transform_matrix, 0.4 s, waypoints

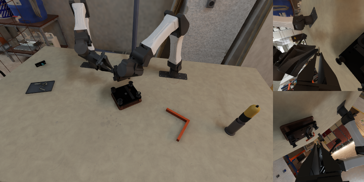R 250 -77 129, 7 90 -43, -85 28 45, 12. L 265 -41 134, -29 -82 -49, 50 31 -81, 10. Camera 841 160 618, -68 -11 -73, -17 99 1
right matrix: -0.525 -0.848 0.074 0.250 -0.332 0.283 0.900 -0.077 -0.784 0.448 -0.430 0.129; gripper: 0.012
left matrix: -0.820 0.495 -0.287 0.265 0.478 0.315 -0.820 -0.041 -0.316 -0.810 -0.494 0.134; gripper: 0.010

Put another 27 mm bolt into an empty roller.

right matrix: -0.584 -0.794 0.171 0.262 -0.309 0.412 0.857 -0.125 -0.751 0.448 -0.486 0.124
left matrix: -0.789 0.577 -0.212 0.270 0.515 0.431 -0.741 -0.030 -0.336 -0.694 -0.637 0.127; gripper: 0.000
